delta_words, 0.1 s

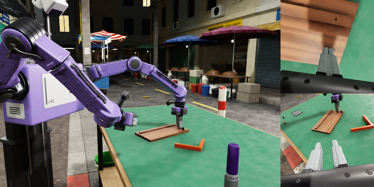R -40 259 890, 36 38 85, 92 2 -39, 25. L 245 406 1308, 0 100 0, 82 0 57, 0. Base. Camera 1203, 0 15 99, 100 0 0

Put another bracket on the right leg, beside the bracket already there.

R right 0 tipaway 0 L down 1 away 1 tipaway 0 open 14
